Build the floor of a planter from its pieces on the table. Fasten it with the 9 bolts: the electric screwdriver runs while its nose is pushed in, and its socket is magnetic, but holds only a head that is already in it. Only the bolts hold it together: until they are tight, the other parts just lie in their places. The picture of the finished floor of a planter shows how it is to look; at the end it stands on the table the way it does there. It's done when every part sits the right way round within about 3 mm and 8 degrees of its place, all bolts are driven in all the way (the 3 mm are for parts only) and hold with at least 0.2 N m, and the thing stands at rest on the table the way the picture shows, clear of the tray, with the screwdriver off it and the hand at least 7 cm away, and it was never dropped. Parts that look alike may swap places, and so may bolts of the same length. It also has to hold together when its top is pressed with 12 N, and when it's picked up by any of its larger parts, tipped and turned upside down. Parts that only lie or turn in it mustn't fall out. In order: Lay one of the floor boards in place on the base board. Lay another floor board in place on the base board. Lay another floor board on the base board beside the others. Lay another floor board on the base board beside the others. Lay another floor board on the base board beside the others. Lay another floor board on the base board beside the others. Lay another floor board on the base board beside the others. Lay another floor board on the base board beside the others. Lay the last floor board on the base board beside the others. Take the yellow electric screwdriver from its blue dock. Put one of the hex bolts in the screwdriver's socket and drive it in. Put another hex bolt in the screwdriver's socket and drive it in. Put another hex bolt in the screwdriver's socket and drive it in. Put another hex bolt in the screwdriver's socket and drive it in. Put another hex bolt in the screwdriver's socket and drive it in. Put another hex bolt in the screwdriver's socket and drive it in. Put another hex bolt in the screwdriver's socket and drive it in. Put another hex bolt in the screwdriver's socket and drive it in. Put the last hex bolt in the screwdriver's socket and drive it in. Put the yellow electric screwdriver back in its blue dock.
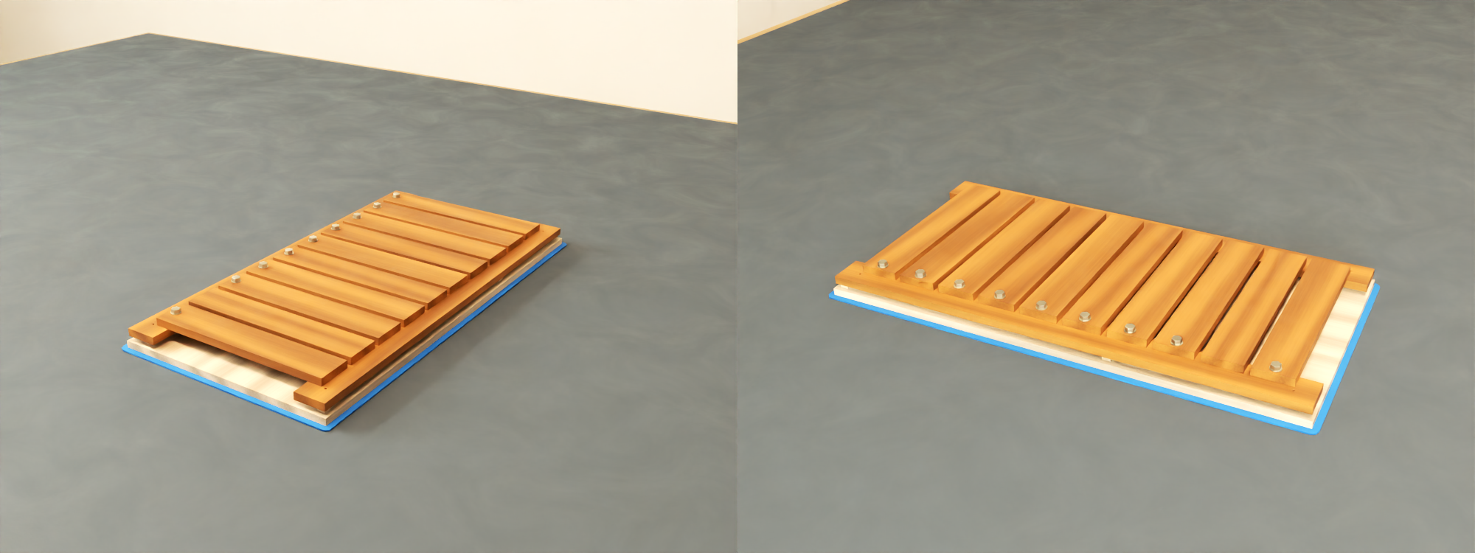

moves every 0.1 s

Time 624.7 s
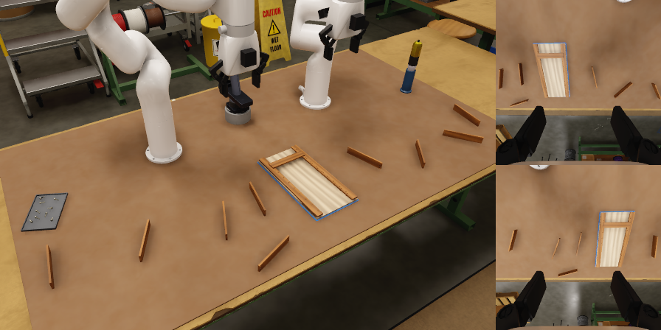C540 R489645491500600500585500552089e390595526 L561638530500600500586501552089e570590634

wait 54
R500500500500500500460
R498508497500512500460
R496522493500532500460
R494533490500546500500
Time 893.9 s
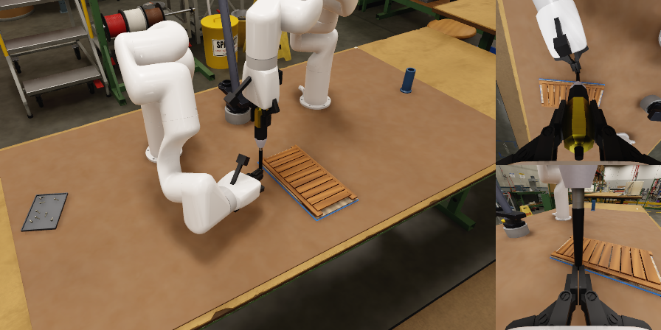C540 R502706476555518582583500444002e442611484 L503659478500600501438499579033e551606571

L499499501500527500500
L499499501500527500500
L500499501500527500500
R500500500 L500499501500528500500
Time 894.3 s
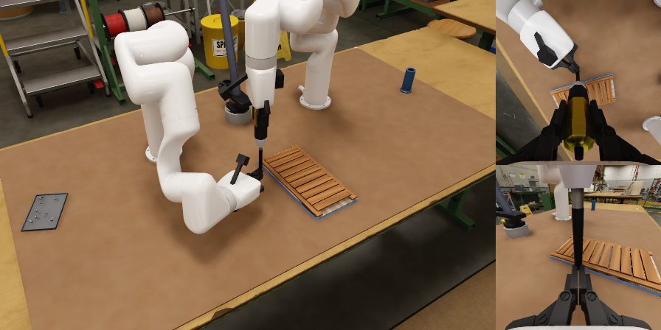C540 R502706476555518582583500444002e442611484 L503659478501600501478499598033e552606571

L500499500
L500500499500497500500
L500499499500488500500
L500499500500492500500
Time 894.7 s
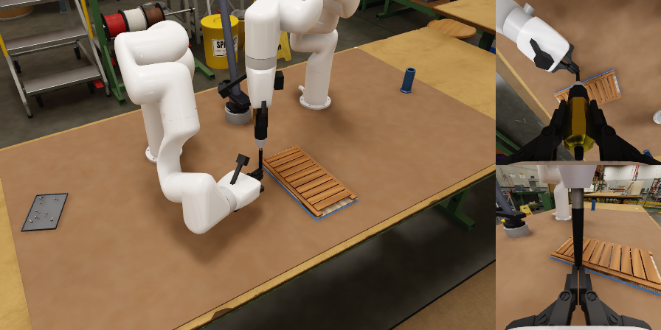C540 R502706476555518582583500444002e442611484 L503659478501600501484499599033e552606571

R500501500 L500499500
hold
hold
hold
hold
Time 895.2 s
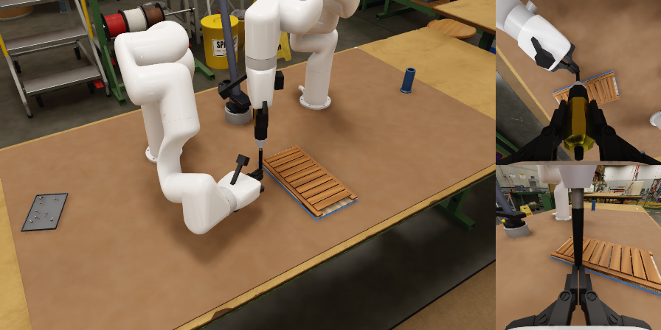C540 R502706476555518582583500444002e442611484 L503659478501600501482499598033e552606571

R499500500500500500514
R500500500500500500505
R500500500
hold
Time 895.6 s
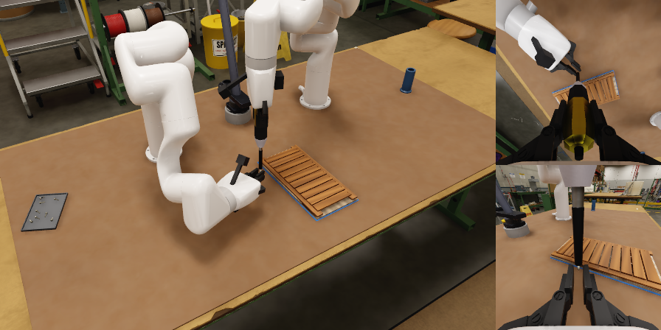C540 R501706476555518582583500444011e442611484 L503659478501600501482499598033e552606571

hold
hold
R499500499
R496500495
R493500489e501504497
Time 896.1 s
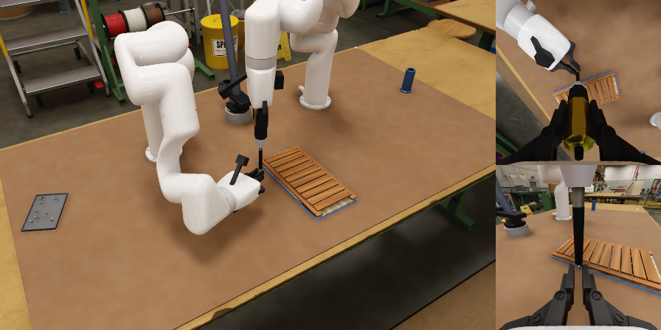C540 R501706475555518582583500444011e442611483 L503659478501600501482499598033e552606571

R491500486
R491500487
R493501491
hold
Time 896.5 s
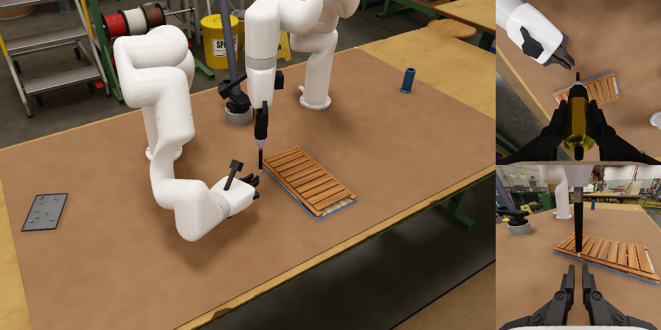C540 R498706470555518582583500444011e441613481 L503659478501600501482499598033e552606571

hold
hold
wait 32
R499499498 L505499500
R492497490 L522500500500501500500
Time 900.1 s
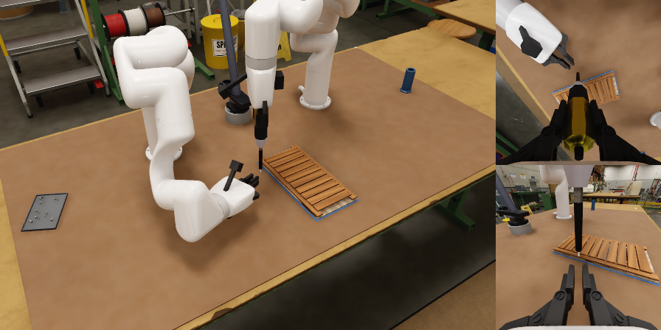C540 R497706470555518582583500444011e441613481 L503659478501600501482499598033e552606571

R483497481498500503497 L541502499500503500500
R469499474495502509500 L552503497500503501500
R459501474493502515500 L552505499500503500500
R451502474491504520500 L553505498500503500500
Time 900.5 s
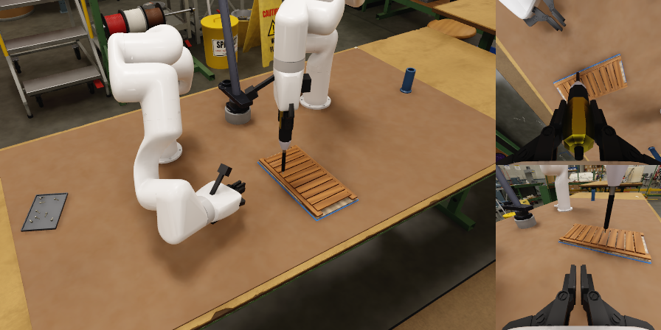C540 R488706462554526580582505443006e438611482 L519661478500600501486499599033e559601577

R452502478490504521500 L552504497500504500500
R450502478488506523500 L555506498500504500500
R451502479488507523500 L555505499500503500500
R451501479487508522500e495482524 L555507500500503500500
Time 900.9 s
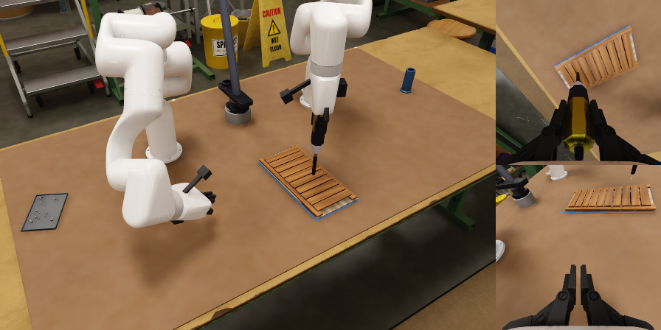C540 R465707451547557568572521433006e433604490 L544664477500600501492499600033e565598582

R449502479487509522500 L556507500500503499500
R449503481488511520500 L551507500500503500500
R448504483488514519500 L542508500500503500500
R445502483488519520500 L530518500500502500500
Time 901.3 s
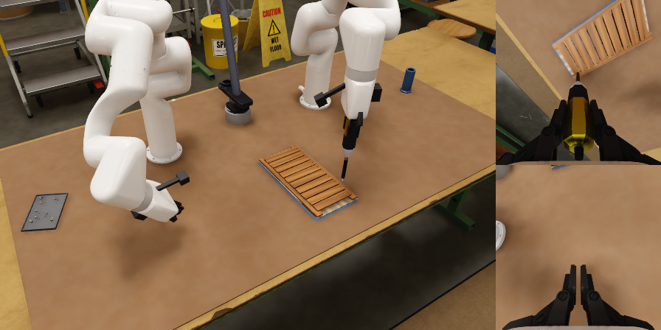C540 R443708442537579548552526418006e430597499 L566667477501600500496500600033e570597584

R447501485490522520500 L514527501
R447502490492525520500 L502525501
R447503496494528519500 L499514500
R446501502495532519500 L499505500
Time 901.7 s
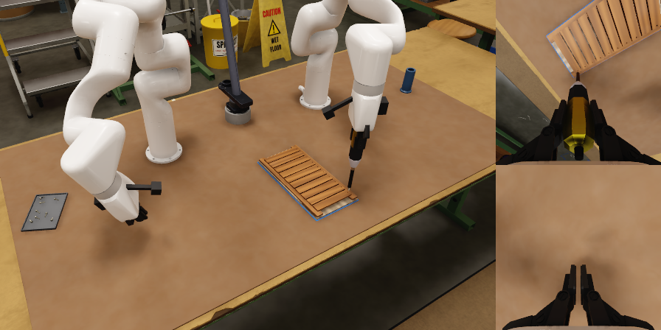C540 R423708437527592529518525405006e424593508 L570676478500600501497499600033e571598583

R445501507497535518500 L499502500
R443501510498540517500
R443502514500543516500
R446502518501547514500
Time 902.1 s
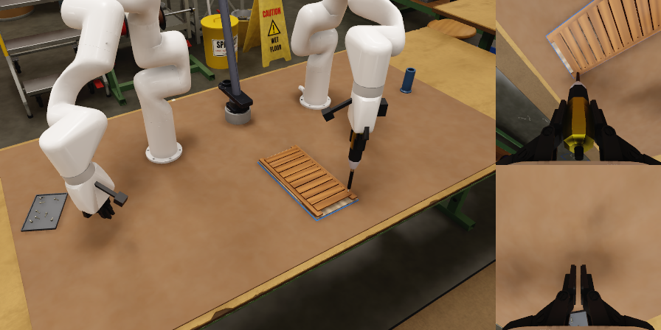C540 R397708440513598513453518413006e418590516 L570678478500600500497500600033e571598583

R449502522501549512500
R454502525501548510500
R453501529501550509500
R456501530501550507500
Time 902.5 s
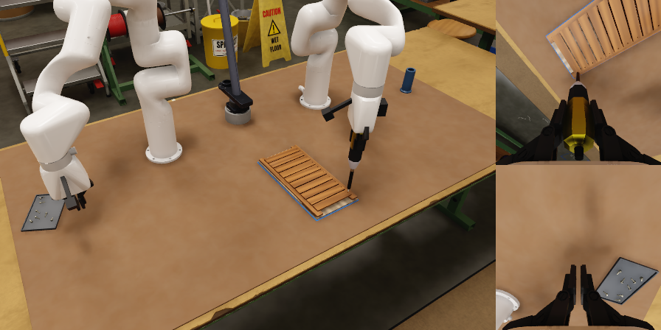C540 R376709451506600508406508466006e413589524 L570678478500600500497500600033e571598583

R455500530500551506500
R455501529499550505500
R454502528499550505500
R455502528499550504500
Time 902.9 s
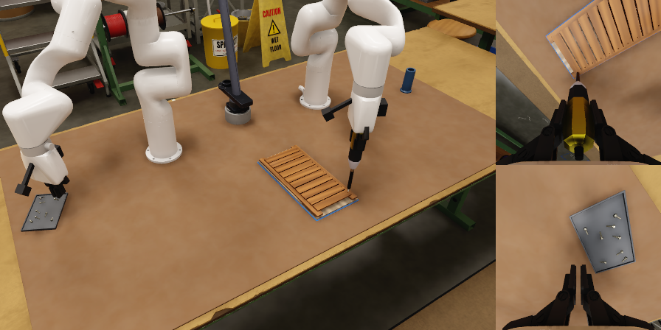C540 R356710463503600504408501540006e411589527 L570678478500600500497500600033e571598583

R459503525498547503500
R466511520498539503500
R477521513499529502500
R489527507499516501500
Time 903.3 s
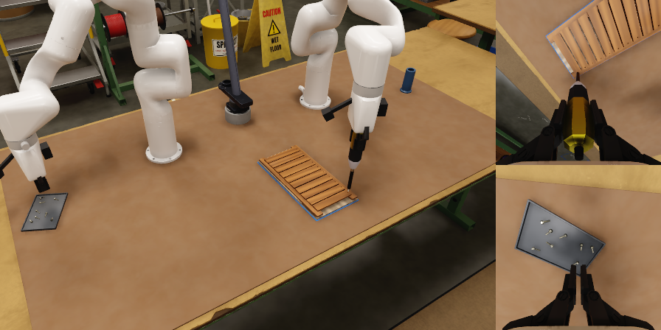C540 R342714472501600500446500584006e410590519 L570678478500600500497500600033e571598583

R497525501
R501516500500500501500
R501506500
L500499500500501500500
